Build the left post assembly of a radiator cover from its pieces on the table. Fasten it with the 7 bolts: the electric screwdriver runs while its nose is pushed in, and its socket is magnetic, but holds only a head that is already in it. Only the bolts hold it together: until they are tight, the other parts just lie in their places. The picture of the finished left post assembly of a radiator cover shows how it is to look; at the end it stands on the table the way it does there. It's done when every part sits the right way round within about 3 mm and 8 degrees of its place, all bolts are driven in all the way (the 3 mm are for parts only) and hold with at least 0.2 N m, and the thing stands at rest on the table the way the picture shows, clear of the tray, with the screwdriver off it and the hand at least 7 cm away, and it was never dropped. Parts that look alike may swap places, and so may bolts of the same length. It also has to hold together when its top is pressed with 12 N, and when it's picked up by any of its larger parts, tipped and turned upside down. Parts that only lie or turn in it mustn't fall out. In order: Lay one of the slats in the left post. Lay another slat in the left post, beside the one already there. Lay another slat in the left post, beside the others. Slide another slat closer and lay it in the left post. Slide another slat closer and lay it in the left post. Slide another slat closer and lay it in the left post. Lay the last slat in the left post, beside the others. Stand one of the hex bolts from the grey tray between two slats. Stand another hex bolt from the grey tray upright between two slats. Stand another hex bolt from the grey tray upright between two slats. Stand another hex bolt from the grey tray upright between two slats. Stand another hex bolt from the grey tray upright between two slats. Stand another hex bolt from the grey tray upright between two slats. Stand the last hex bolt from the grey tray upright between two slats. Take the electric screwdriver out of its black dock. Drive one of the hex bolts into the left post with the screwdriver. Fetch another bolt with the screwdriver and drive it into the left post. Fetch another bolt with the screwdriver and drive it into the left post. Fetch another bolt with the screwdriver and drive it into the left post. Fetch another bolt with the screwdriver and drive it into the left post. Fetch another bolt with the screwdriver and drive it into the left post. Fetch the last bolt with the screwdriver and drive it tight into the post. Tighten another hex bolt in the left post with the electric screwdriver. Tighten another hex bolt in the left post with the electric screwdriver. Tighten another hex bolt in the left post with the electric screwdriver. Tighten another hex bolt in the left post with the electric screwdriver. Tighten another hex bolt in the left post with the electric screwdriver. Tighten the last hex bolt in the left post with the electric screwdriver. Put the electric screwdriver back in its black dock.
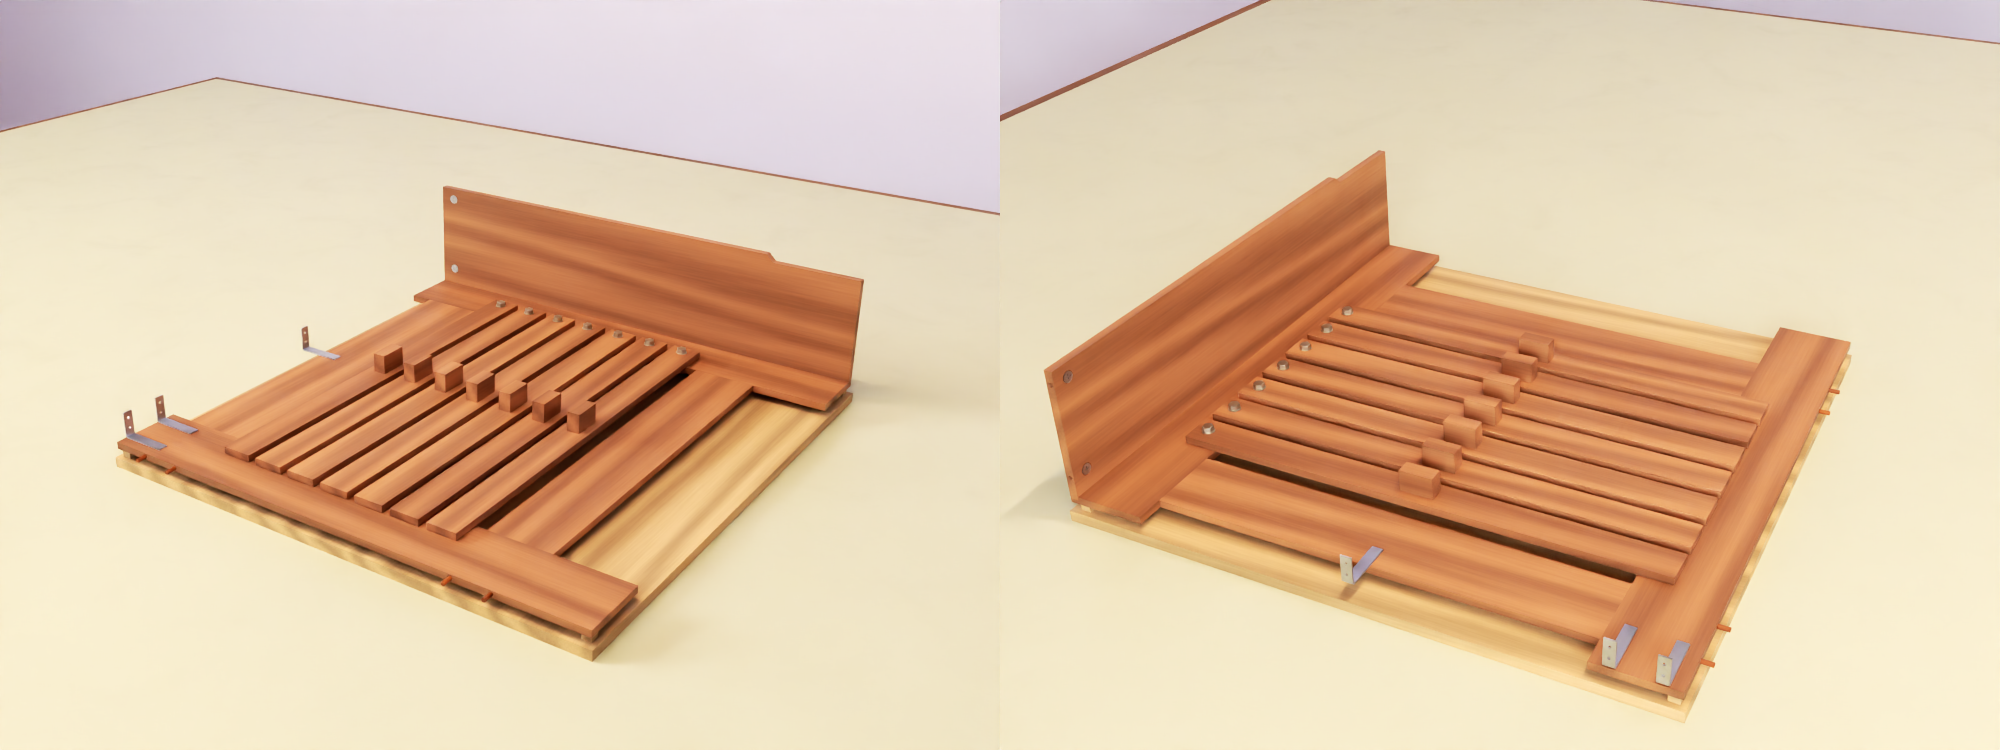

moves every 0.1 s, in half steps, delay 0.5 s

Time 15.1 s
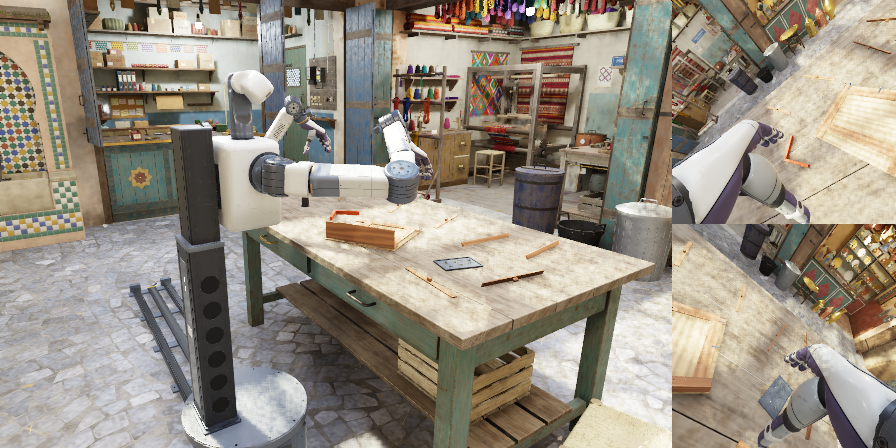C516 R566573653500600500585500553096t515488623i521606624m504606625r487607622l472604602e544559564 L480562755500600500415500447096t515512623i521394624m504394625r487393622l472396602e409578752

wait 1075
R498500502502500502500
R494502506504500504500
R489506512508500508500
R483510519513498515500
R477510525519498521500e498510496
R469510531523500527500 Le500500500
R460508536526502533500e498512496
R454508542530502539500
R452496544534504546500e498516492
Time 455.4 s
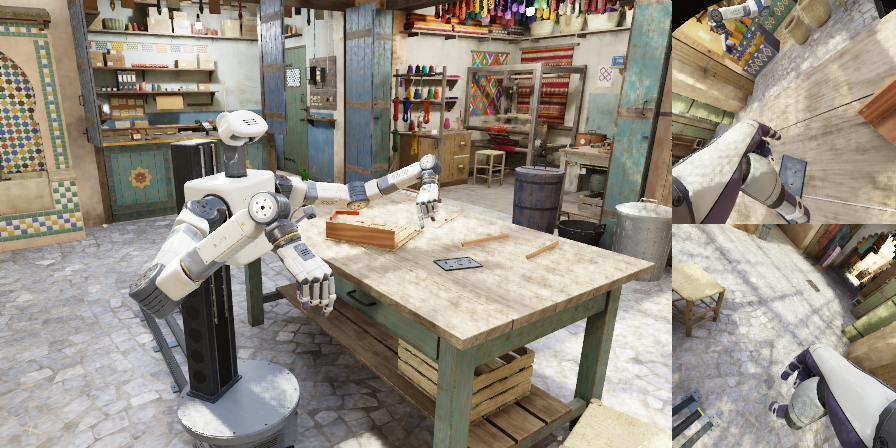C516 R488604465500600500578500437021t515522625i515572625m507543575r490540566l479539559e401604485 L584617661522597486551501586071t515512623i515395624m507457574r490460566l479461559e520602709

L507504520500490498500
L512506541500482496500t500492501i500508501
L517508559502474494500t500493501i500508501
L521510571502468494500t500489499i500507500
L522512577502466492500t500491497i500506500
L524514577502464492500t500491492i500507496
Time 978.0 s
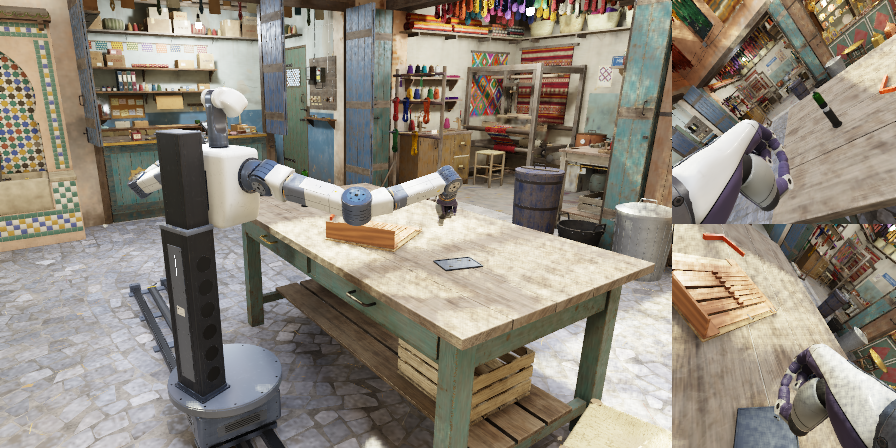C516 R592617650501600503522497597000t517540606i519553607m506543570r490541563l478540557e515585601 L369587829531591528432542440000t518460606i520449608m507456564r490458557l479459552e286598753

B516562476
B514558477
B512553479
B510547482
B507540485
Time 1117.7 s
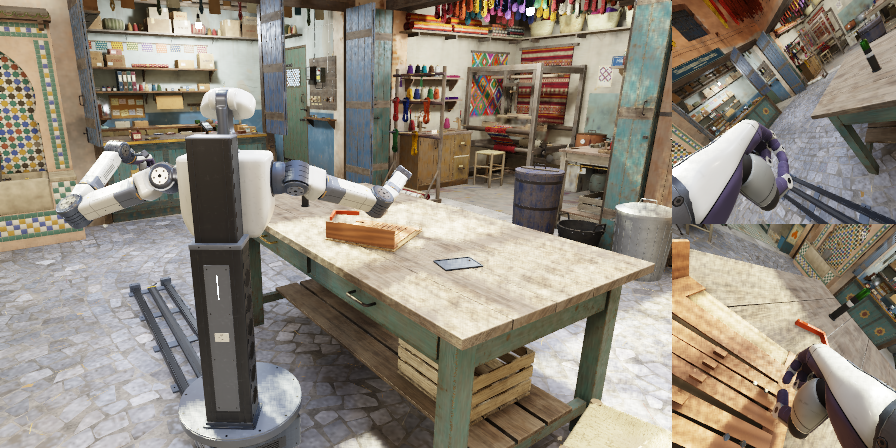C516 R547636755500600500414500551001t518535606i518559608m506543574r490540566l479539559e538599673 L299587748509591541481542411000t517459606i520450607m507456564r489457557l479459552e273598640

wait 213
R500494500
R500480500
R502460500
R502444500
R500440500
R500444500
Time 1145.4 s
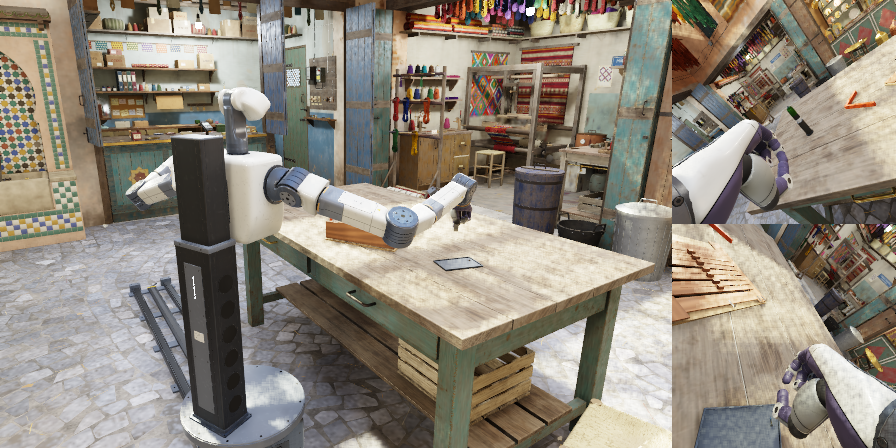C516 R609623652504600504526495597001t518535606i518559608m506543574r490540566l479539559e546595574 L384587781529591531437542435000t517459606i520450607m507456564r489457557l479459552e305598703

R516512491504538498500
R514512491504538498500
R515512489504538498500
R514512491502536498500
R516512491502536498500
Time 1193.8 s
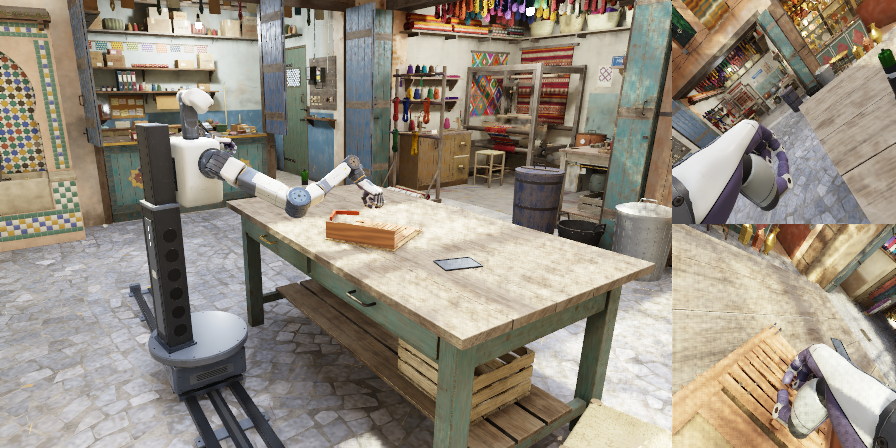C516 R540624741500600500596500472002t517535606i518559608m506543574r490540566l479539560e461605692 L353587907536591522422542454000t517459606i520450607m507456564r489457557l479459552e256598853

R474458505500462500500
R474456505502462500500e499478476
R474458503502462502500
R472458503500462502500
R472458503500462500500
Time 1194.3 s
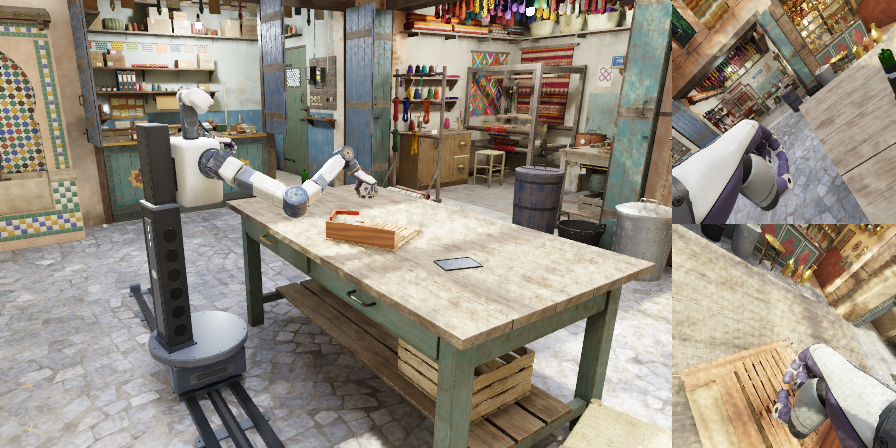C516 R534614742500600500600500503002t517535606i518559608m506543574r490540566l479539560e460601683 L353587907536591522422542454000t517459606i520450607m507456564r489457557l479459552e256598853

R474458503500462500500
R474456503502462500500
R474458503502462502500
R476462503500464502500
R480468503500470500500
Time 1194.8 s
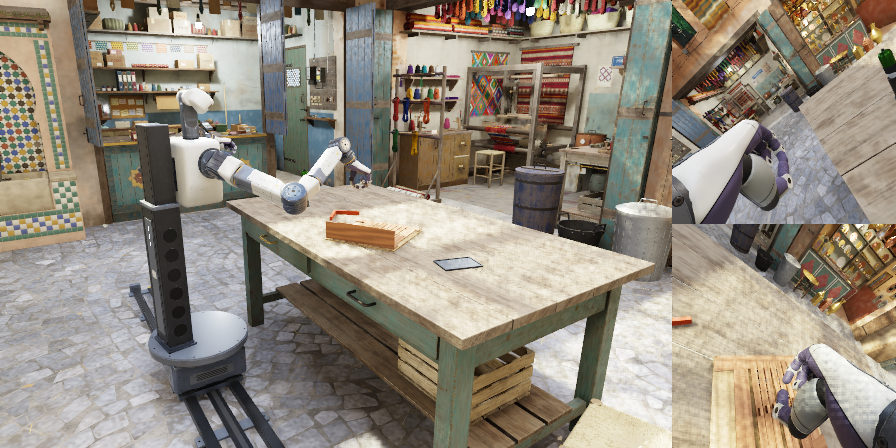C516 R526602743500600500592500540002t517535606i518559608m506543574r490540566l479539560e460597678 L353587907536591522422542454000t517459606i520450607m507456564r489457557l479459552e256598853

R484476501500478500500
R490484502500486502500
R494492500500492502500
R498498502
hold
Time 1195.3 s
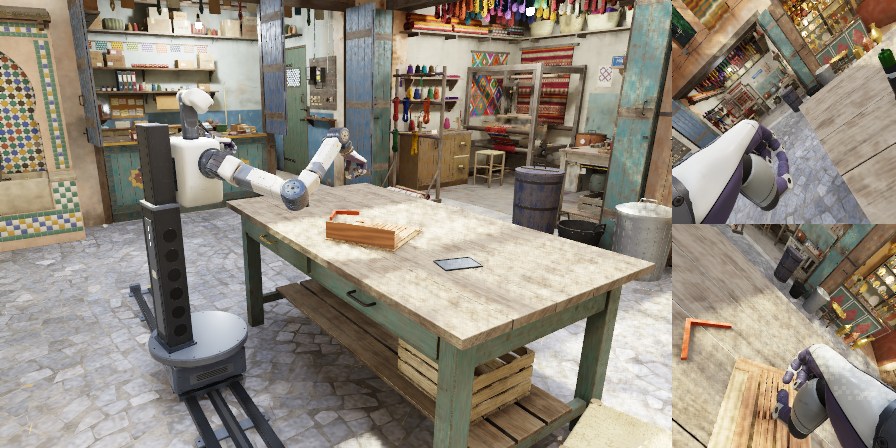C516 R519591744500600500573500568002t517535606i518559608m506543574r490540566l479539560e461593677 L353587907536591522422542454000t517459606i520450607m507456564r489457557l479459552e256598853

hold
hold
hold
hold
B500499500
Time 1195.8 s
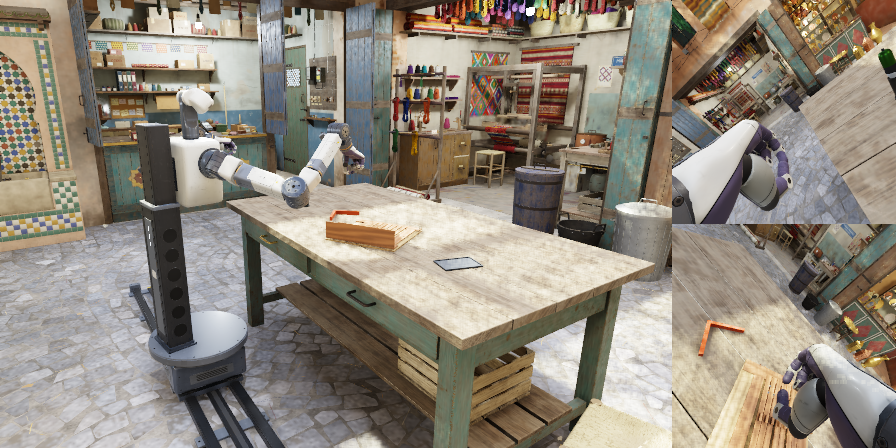C516 R516587744500600500564500577002t517535606i518559608m506543574r490540566l479539560e461591677 L353587907536591522422542454000t517459606i520450607m507456564r489457557l479459552e256598853

B499493500
B497484500
B496474500
B495465499
B493456499
B492449499
B492443500
B491438499
B490434499
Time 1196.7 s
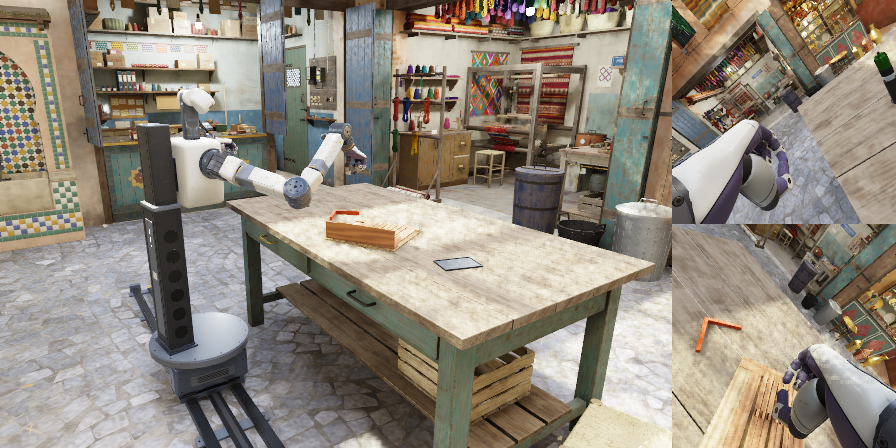C516 R519587739500600500564500577002t517535606i518559608m506543574r490540566l479539560e465591672 L356587902536591521422542454000t517459606i520450607m507456564r489457557l479459552e259598847

B490432499
B490432499
B490432499
B491434499
B491437499
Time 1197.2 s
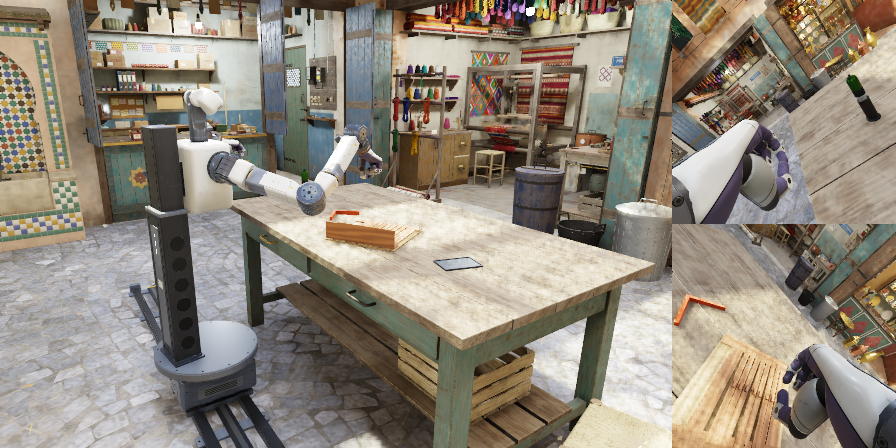C516 R534587714500600500565500576002t517535606i518559608m506543574r490540566l479539560e479591648 L372587877536591521422542455000t517459606i520450607m507456564r489457557l479459552e275598823

B491442499
B493446500
B494454500
B494462500
R498498502 B496471499
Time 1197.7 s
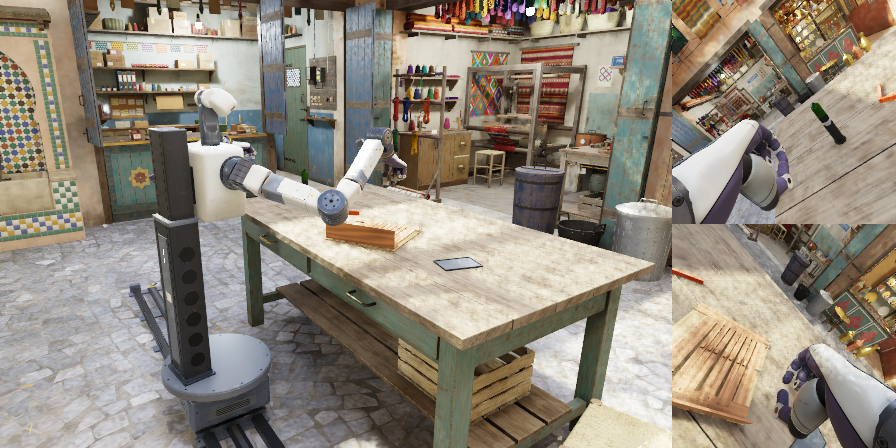C516 R554587682500600500565500576002t517535606i518559608m506543574r490540566l479539560e499591616 L392587845536591521421542455000t517459606i520450607m507456564r489457557l479459552e295598792

B497480499
B498489500
hold
hold
hold
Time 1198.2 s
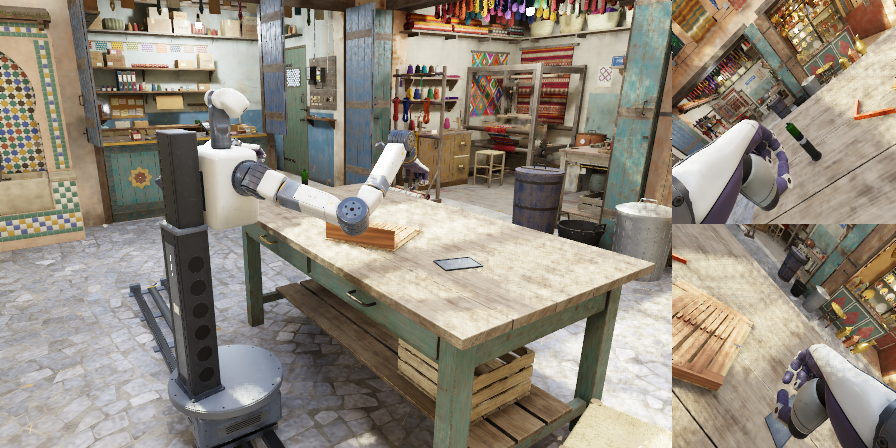C516 R569587657500600500565500576002t517535606i518559608m506543574r490540566l479539560e513591592 L407587822536591522421542455000t517459606i520450607m507456564r489457557l479459552e309598769

hold
hold
hold
hold
hold
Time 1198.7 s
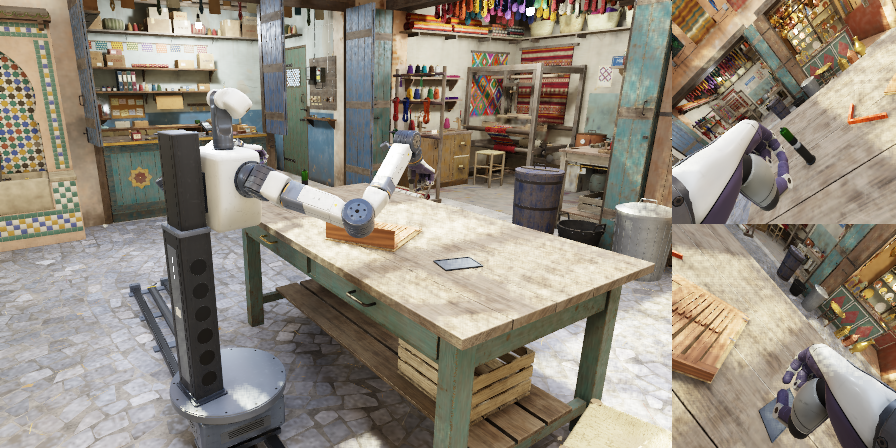C516 R572587653500600500565500576002t517535606i518559608m506543574r490540566l479539560e516591587 L410587817536591521421542455000t517459606i520450607m507456564r489457557l479459552e312598764

hold
hold
hold
hold
hold
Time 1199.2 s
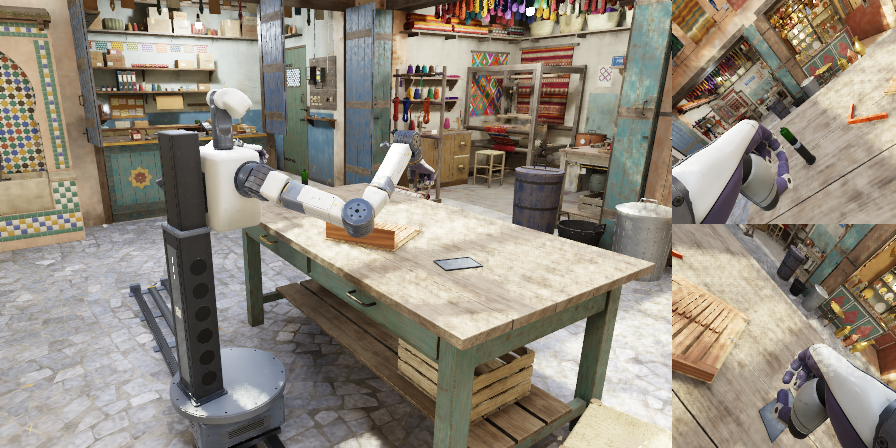C516 R572587653500600500565500576002t517535606i518559608m506543574r490540566l479539560e516591587 L410587817536591521421542455000t517459606i520450607m507456564r489457557l479459552e312598764

Lt503498500i499499501m500500501
Lt519490502i498481512m499504515r501503506l500501501
Lt537478499i502439511m498483550r500500536l501504513
Lt543466488i510420495m496432558r495463561l495489543
Lt534463477i512430476m500390520r488407542l479448548
Lt516473480i510466480m501409487r488400503l469414512
Lt503487490i507488489r493435478l474430486
Lt497495498i505494493m501489488r498478483l492466478
Lt498498499m500494492r499491490l500492491
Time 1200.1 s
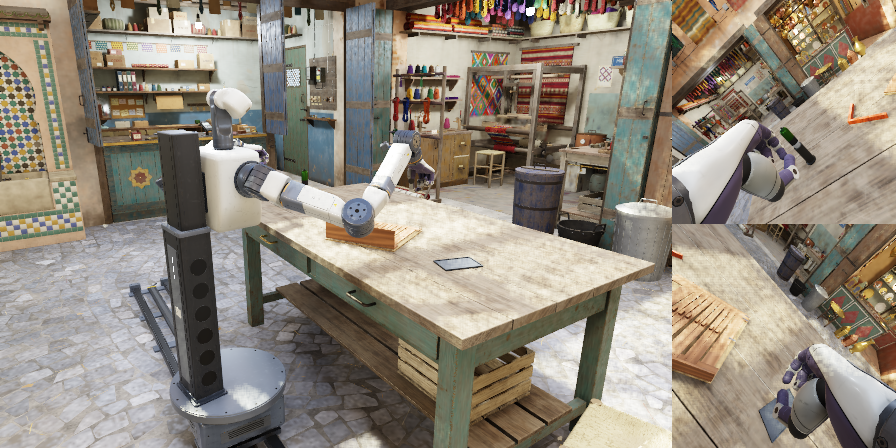C516 R572587653500600500565500576002t517535606i518559608m506543574r490540566l479539560e516591587 L410587817536591521421542455000t537450609i517426620m506459586r491462568l479461556e312598764

hold
hold
hold
Li500500499m500503504r500501501l501501502
L504498506496500496500i499510510m500513514r502512513l503510511
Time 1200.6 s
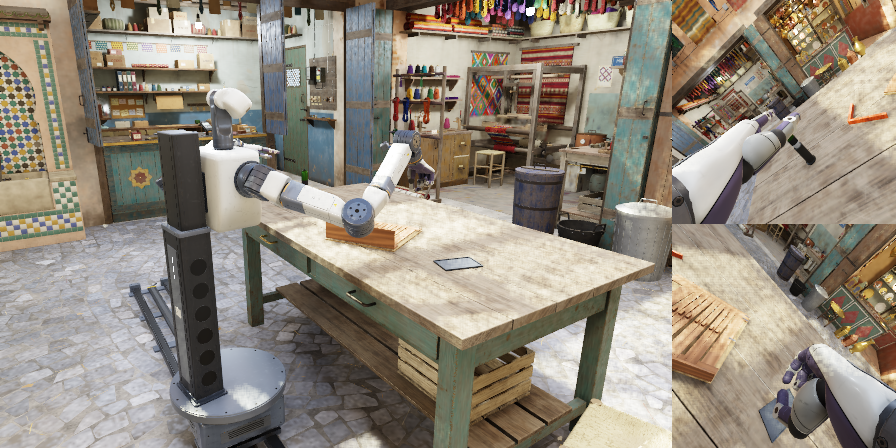C516 R572587653500600500565500576002t517535606i518559608m506543574r490540566l479539560e516591587 L410587817536591521421542455046t570414587i533357597m505348604r477356599l449379585e312598764

L509496514490498492500i499508509m500508509r502510511l502508509
L517496527485498485500i501497496m500502503r500501502l500501500
L522498537479498477500t498498500i501497496m500505505r500504504l501503503
L524500541475496473500t501500500i501496496m500501500r500501500l500499500
L526500543473496473500t501500500i500497497m500498498r500499499l500499500
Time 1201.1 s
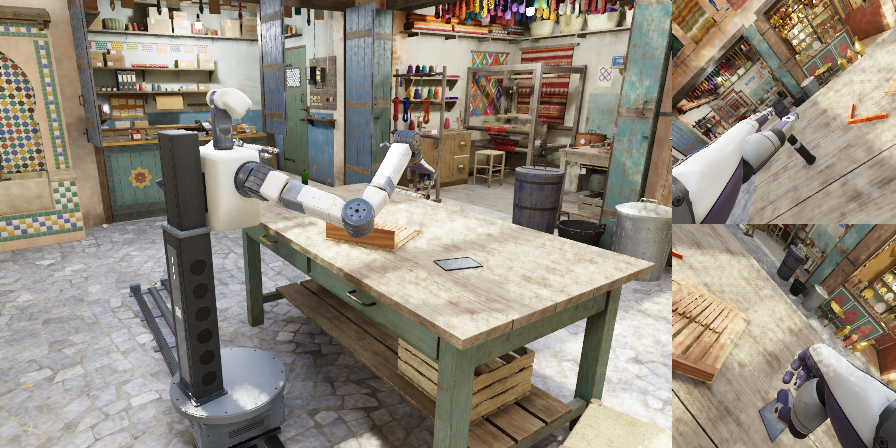C516 R572587653500600500565500576002t517535606i518559608m506543574r490540566l479539560e516591587 L410587817536591521421542455047t568412586i534355595m505344599r477352594l451376582e312598764

L528502543473496473500t501501500i500498497
L528502543473496471500i500498498m500496496r500496496l499498497
L528504543473496471500
L526504543473496473500i500498498m500498497r500498497l499498497e515484519
L526504541473496473500l499496496
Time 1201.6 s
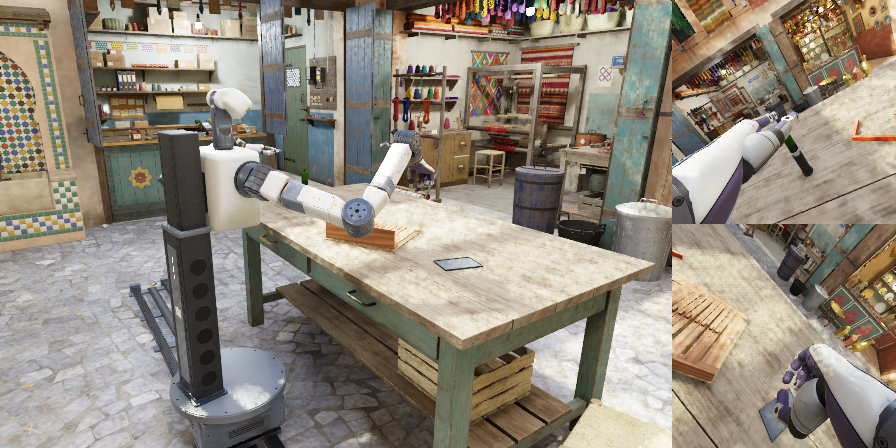C516 R572587653500600500565500576002t517535606i518559608m506543574r490540566l479539560e516591587 L415586824550586509429546447038t568411586i533362603m505355611r478363605l453384591e314596767

L528504543473496471500i500498498m500497497r499498497l499496495
L528502543475496471500
L528504543475496473500i500498497m500498498r500498498
L528506541475496473500m500499498r500498498l500499498
L528506541475496471500i501497496m500498498r500498498l500498498e555542513
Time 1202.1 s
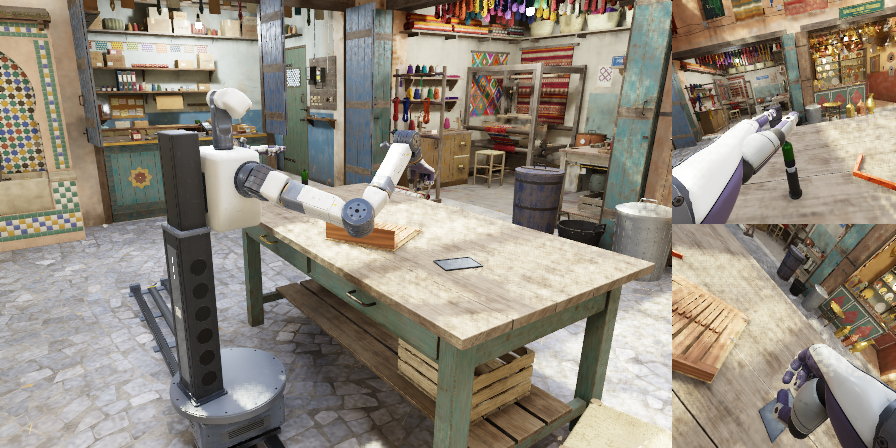C516 R571587653500600500565500576002t517535606i518559608m506543574r490540566l479539560e516591587 L423586834569571491442547434044t569412586i534358599m505349605r478357600l452382590e318592771

L530506541473496471500m500498497r500498498
L530504539475496471500l500499499
L530506539475496471500i500498497m500498498r500499499l500500499
L530506539475496473500
L532508542473496471500
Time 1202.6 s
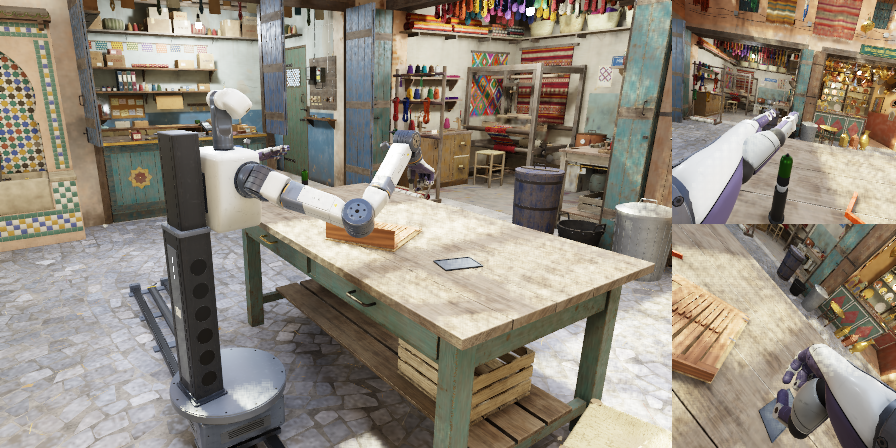C516 R571587653500600500565500576002t517535606i518559608m506543574r490540566l479539560e516592587 L430586845585548479456543421046t569412586i533358598m505346601r477354596l451378585e328598776

L532510542475494471500
L530516539475494471500l499498497
L530522539475496471500
L528538535477496475500
L525554527483498479500
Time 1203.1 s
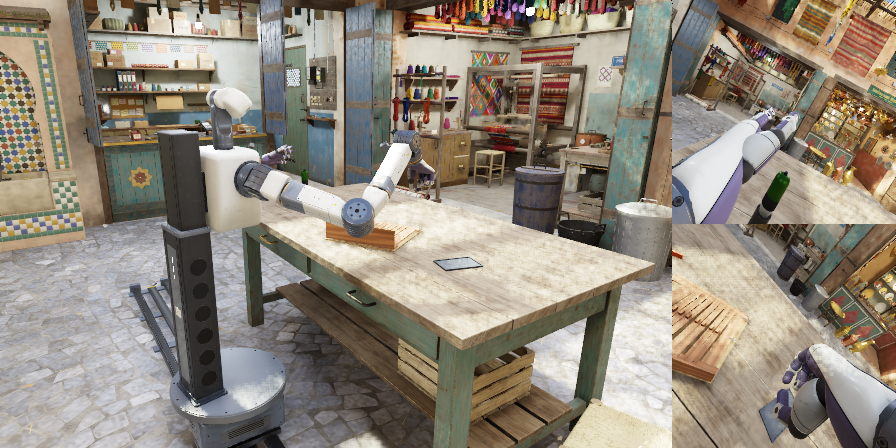C516 R572587653500600500565500576002t517535606i518559608m506543574r490540566l479539560e516591587 L439586855594519473468534411048t569412586i534356596m505343598r477352593l451378585e345608779

L515566517489498487500
L506570506
L500562502
L500548500
L500528500500500500500
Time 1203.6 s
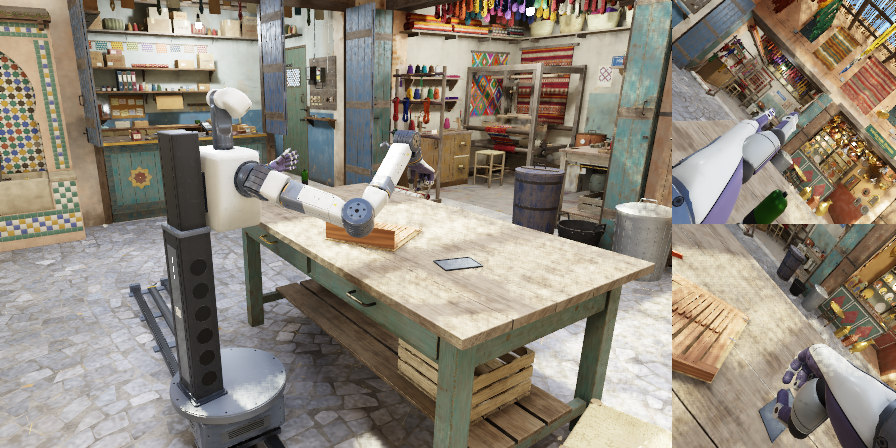C516 R571587653500600500565500576002t517535606i518559608m506543574r490540566l479539560e516591587 L447590865596489476478520404047t569412586i534356596m505344599r477352593l451378584e364614779

L500512500
hold
hold
hold
hold
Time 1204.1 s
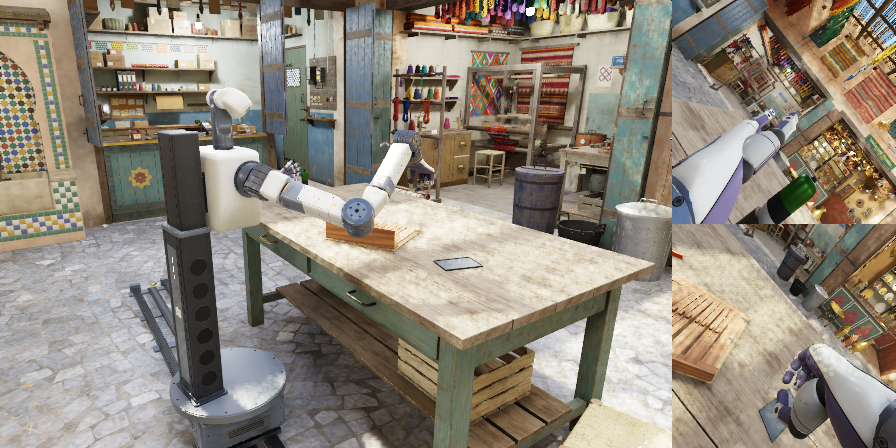C516 R571587653500600500565500576002t517535606i518559608m506543574r490540566l479539560e516591587 L449606868596482477480516403047t569412586i534356596m505344599r477352593l451378584e374616778

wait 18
L510500490
L525500477e493522488
L540500466
L548500460500500498500
L550500458
L550500460
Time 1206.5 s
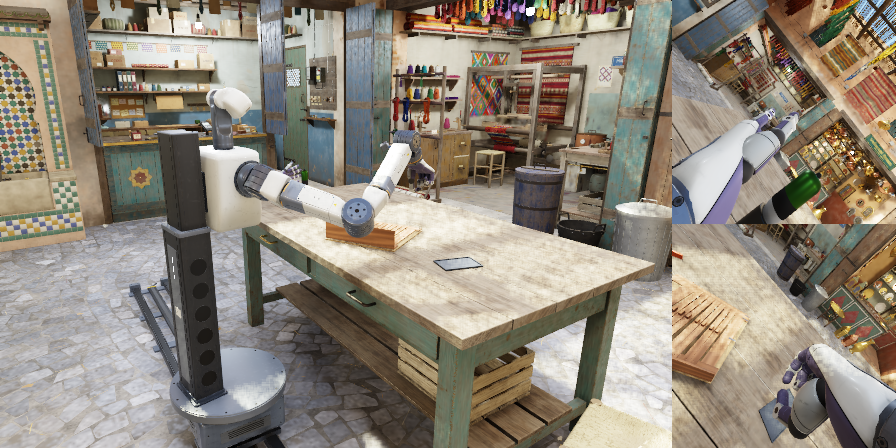C516 R572587653500600500565500576002t517535606i518559608m506543574r490540566l479539560e516591587 L449607868596482477480516403047t569412586i534356596m505344599r477352593l451378584e374616778

L544502464
L533502470
L525500477
L521498483
L513500489
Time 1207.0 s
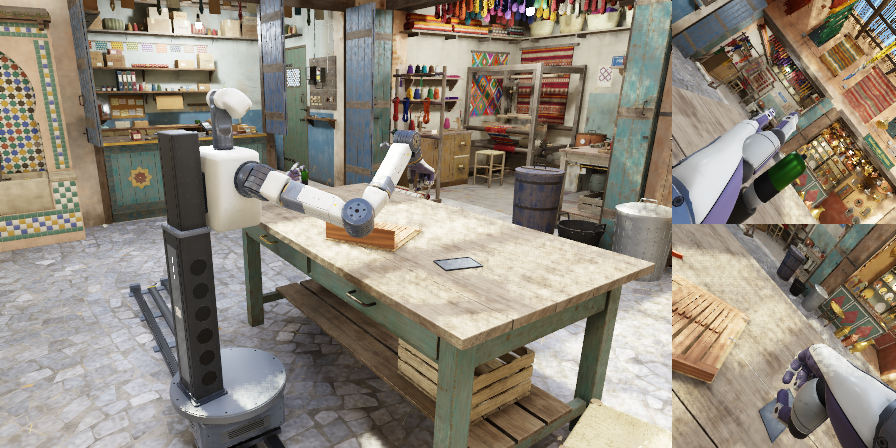C516 R572587653500600500565500576002t517535606i518559608m506543574r490540566l479539560e516591587 L458607859596481477480516403047t569412586i534356596m505344599r477352593l451378584e374623773

L504502494
hold
L500500500
hold
hold
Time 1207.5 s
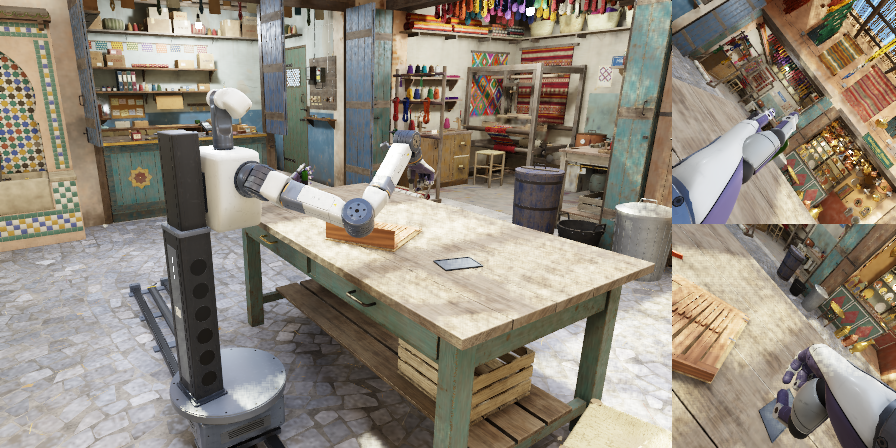C516 R571587653500600500565500576002t517535606i518559608m506543574r490540566l479539560e516591587 L467607852596481477480517403047t569412586i534356596m505344599r477352593l451378584e376628769

Li500498498
Lt499499499i498508507m500503503r500501501
Lt498496497i493532517m500523516r502512512l501502502
Lt497494495i491552512m500550518r506538521l507518513
Lt496494495i492546501m499561506r508556513l512539513
Li496528495m499542496r507552499l514545502
Lt498498498r504530492l509531493
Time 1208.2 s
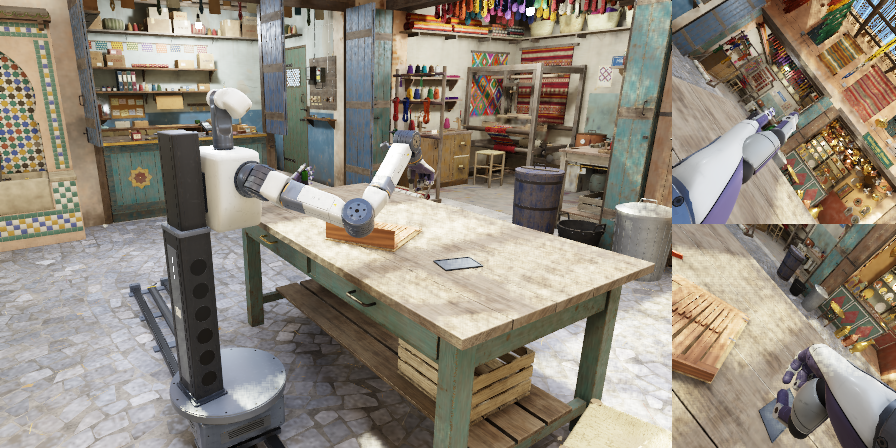C516 R571587653500600500565500576002t517535606i518559608m506543574r490540566l479539560e516591587 L468607851596481477480517403047t569412586i534355595m505344600r477352593l451378584e376628768

Li500507497m500507496l505516492
Lr500504498l503509495
Ll502507497
Li499513493m500515492r501514492l501503499
Li499513493l500499501
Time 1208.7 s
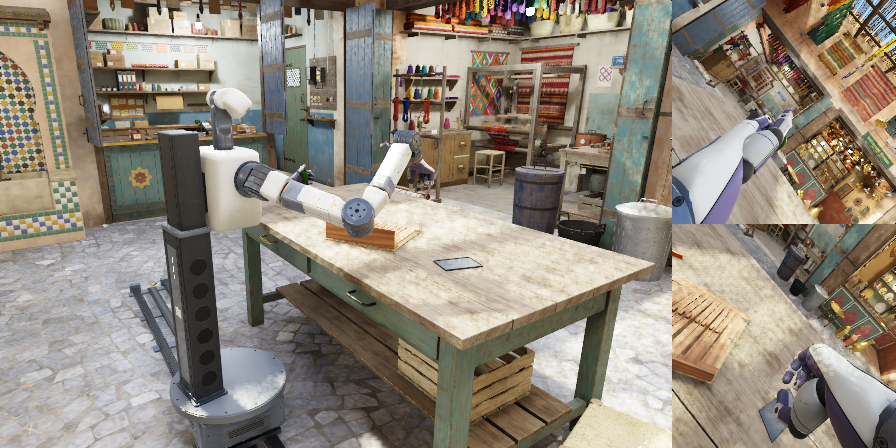C516 R572587653500600500565500576002t517535606i518559608m506543574r490540566l479539560e516591587 L468607851596481477480517403000t565405581i523415607m504411614r486415609l465422595e376628768

Li499512492m500514492r501513492l499498502
Li500500501m501512490r500511490
Li500498501m501510490r500509490
Lm500509489r500508489
Li500503498m500501499r500501499l501505496
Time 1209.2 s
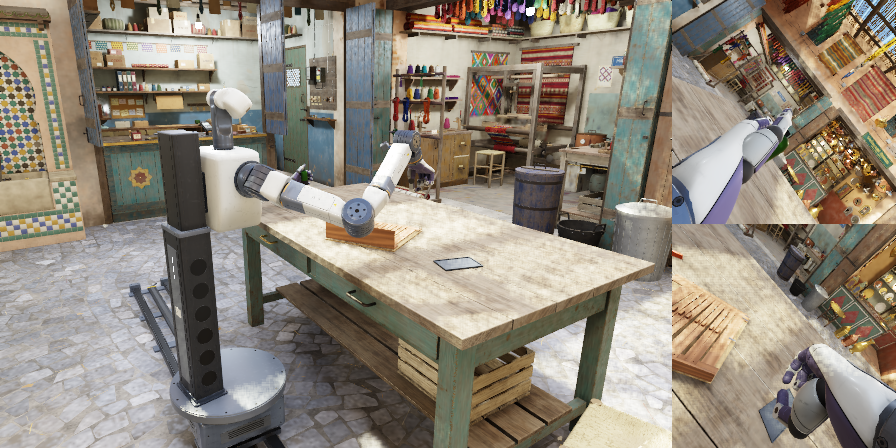C516 R572587653500600500565500576002t517535606i518559608m506543574r490540566l479539560e516591587 L468607851595481477480517403000t564405580i523427601m504424607r487429602l469434589e376628769

Lm500501498r500501498
Li500504497m500502498r500502498
Li500504497r500502497l501503498
Li500505496m500503496r501503497l501504498
Lm500503496r501502497l500504498
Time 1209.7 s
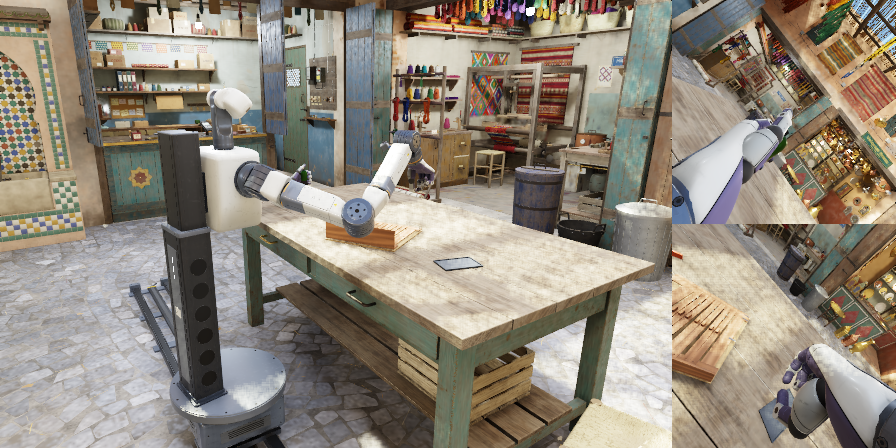C516 R572587653500600500565500576002t517535606i518559608m506543574r490540566l479539560e516591587 L468607851595481477480517404000t564405580i522429600m505439594r488443590l468432591e377628769

Li500504496r500502497l500503498
Li500503497
Lm500502497r500502497
Li500503498
L498498500m500502497e488500501
